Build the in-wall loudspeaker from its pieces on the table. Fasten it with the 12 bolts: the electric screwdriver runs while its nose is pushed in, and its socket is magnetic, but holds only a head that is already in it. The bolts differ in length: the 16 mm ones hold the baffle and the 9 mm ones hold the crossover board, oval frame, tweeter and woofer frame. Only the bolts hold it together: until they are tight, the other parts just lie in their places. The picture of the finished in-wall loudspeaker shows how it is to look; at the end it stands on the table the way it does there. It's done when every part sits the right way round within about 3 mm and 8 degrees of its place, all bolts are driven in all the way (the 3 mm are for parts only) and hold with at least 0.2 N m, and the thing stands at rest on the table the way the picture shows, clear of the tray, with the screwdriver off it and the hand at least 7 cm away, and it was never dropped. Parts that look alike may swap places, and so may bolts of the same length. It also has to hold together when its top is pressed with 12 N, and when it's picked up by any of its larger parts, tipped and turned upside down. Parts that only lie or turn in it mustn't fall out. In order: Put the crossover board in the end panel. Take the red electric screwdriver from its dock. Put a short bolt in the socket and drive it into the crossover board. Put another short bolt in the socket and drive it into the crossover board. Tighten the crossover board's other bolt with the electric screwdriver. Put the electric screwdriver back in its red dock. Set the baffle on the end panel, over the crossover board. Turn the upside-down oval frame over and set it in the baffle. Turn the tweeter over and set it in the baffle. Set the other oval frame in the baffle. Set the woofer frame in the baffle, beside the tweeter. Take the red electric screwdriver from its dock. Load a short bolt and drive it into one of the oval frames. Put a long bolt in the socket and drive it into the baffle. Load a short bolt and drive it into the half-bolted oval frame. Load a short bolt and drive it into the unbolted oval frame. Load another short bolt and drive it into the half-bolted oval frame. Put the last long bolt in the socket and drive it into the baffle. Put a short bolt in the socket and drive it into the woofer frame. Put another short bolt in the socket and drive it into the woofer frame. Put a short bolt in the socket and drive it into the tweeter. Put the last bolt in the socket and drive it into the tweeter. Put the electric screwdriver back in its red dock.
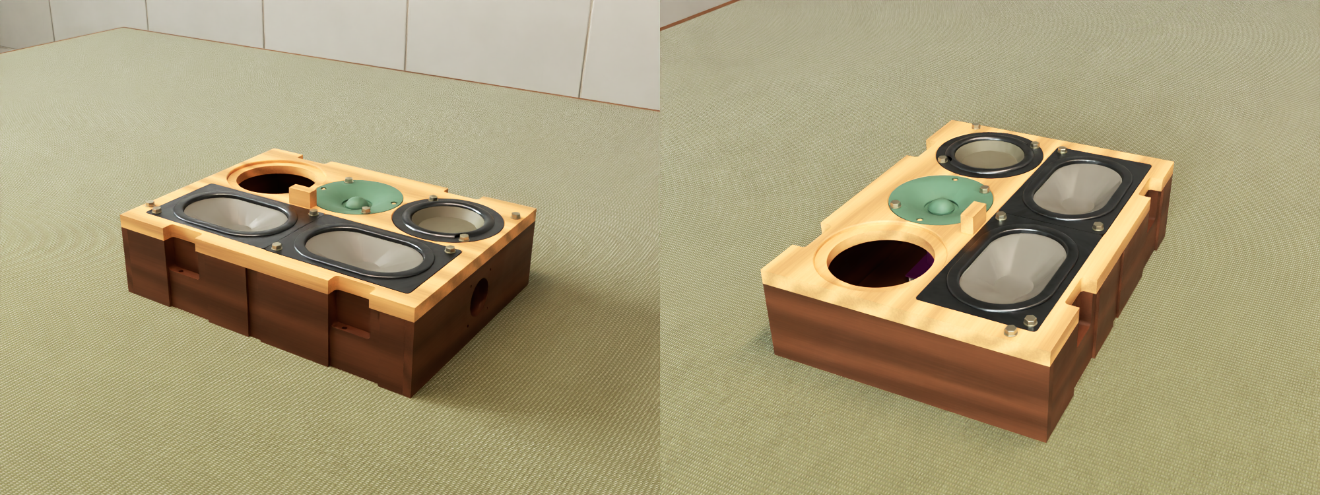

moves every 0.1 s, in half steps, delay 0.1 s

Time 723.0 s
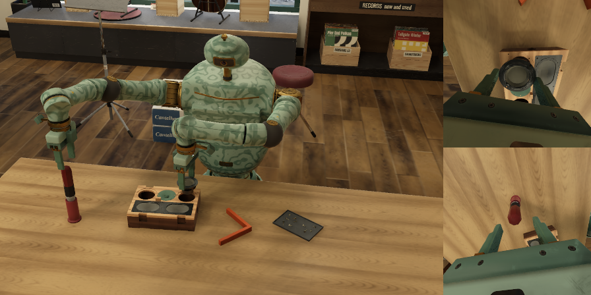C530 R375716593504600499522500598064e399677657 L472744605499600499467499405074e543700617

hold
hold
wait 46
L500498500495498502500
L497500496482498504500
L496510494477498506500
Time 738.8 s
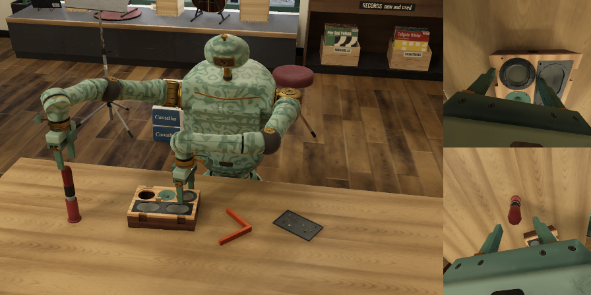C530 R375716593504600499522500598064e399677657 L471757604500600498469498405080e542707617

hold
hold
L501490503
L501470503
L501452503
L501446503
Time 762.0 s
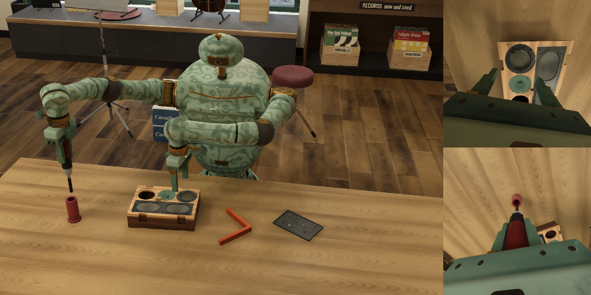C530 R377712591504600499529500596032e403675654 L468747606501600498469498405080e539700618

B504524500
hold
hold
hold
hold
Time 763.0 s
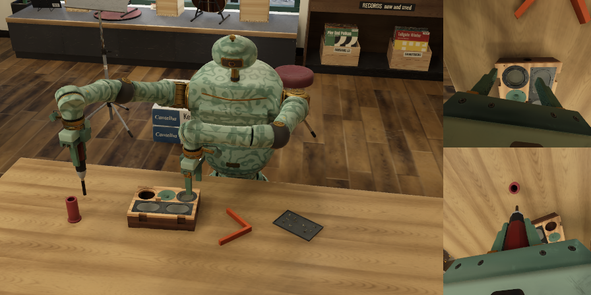C530 R388711587503600499529500596032e413675651 L478746602500600498469498405080e549700615

hold
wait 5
L507500499500506500460
L517502498500516500460
L536504491500532500460
L561506486500554500460
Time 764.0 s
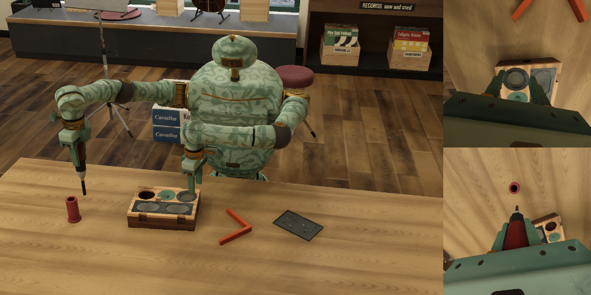C530 R388712587503600499529500596032e413675651 L481747601500600498458498409040e552700614

L581508483500574500469
L593512480500586500500
L598512480501590498500
L600512477501590498500
L599510474501590498500
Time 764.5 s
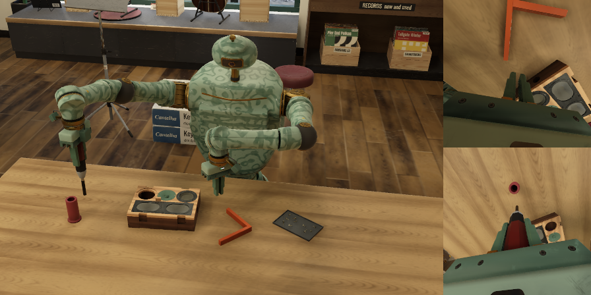C530 R388711587503600499529500596032e413675651 L501750596499600498411498454008e571699611

L599510474501592498500
L598510476501592498500
L599510479500592500500
L599508479500592500500
L597508478501592498500
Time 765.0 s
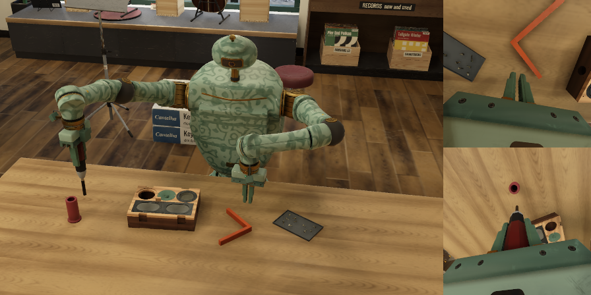C530 R388712587503600499529500596032e413675651 L526753590498600500406498534008e594696613

L597508478501590498500
L597510478500590500500
L599510479500592500500
L598512480500592500500
L589512480500582500500
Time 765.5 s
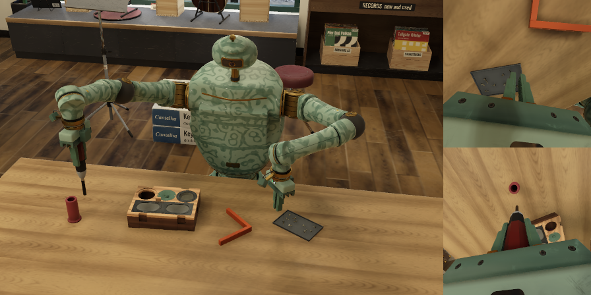C530 R388711587503600499529500596032e413675651 L551756585499600501461498592008e613693621

L574512484499568497500
L550512490499548497500
L527510496500526500500
L510508498500510500500
L502504501
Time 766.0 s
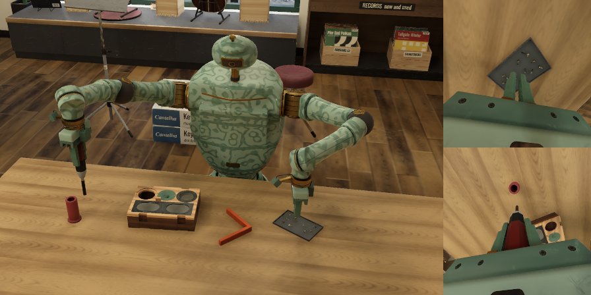C530 R388711587503600499529500596032e413675651 L566760582499600502506498600008e622694627

hold
hold
hold
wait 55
L499502502
L499506502
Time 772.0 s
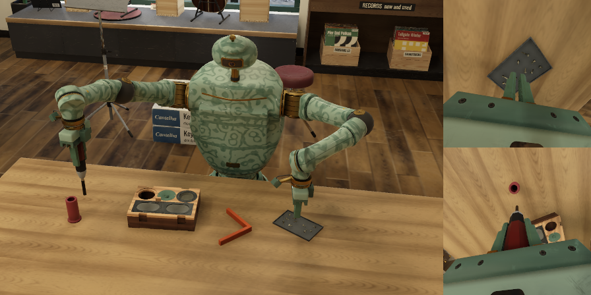C530 R388711587503600499529500596032e413675651 L566760582500600501506499600008e622694626

L499510502500498500500
L499510502
L498510504500498500500
L498510504
L499510502500498500500
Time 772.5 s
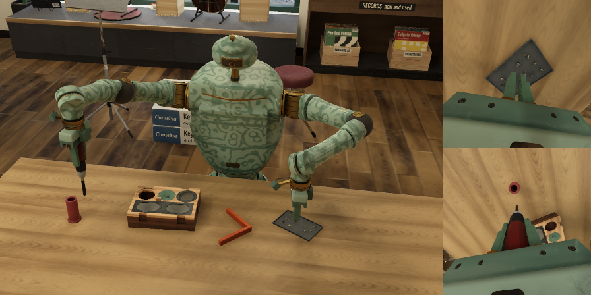C530 R388711587503600499529500596032e413675651 L565763582500600502504498600008e622695626

L499510502
L497510501500498500500
L497510501
L499512502500498500500
L498512504
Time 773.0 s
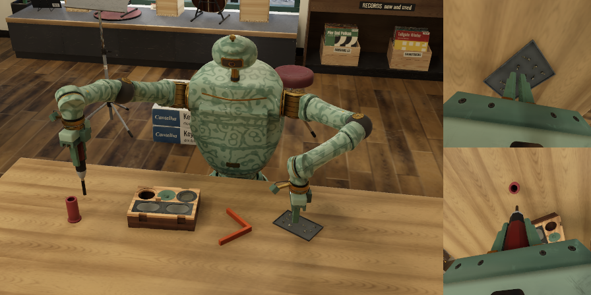C530 R388711587503600499529500596032e413675651 L564766582500600502503498600008e621697625

L498510504500498500500
L497510501
L497510501498498499500
L499510502
L499510502499498502500
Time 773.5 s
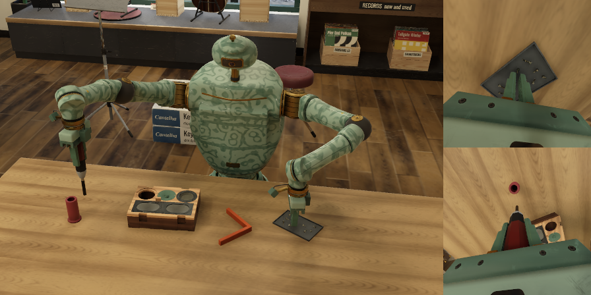C530 R388711587503600499529500596032e413675651 L564769582500600501501499600008e620698625

L502510501
L502510501
L504508502
L504506502
L502498501
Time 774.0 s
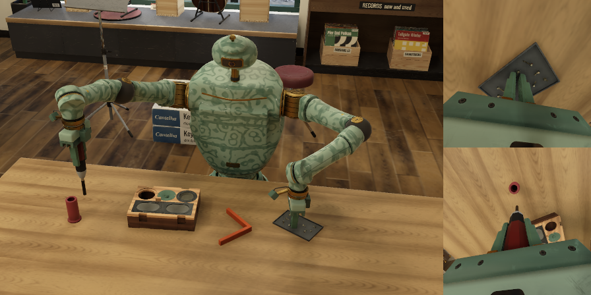C530 R388711587503600499529500596032e413675651 L564771582499600501501499600008e621700625

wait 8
L501500503
hold
hold
L501500503500500500497
hold
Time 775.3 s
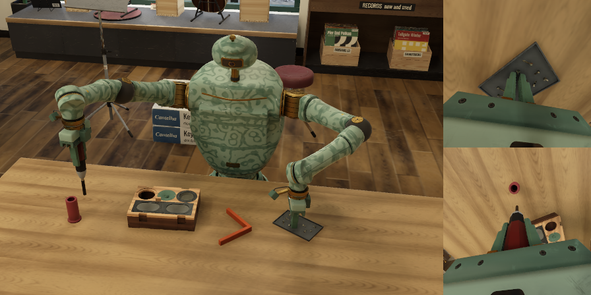C530 R388711587503600499529500596032e413675651 L564771582499600501501499600008e621700625

L502500501500500500497
hold
hold
L500500500500500500504
hold
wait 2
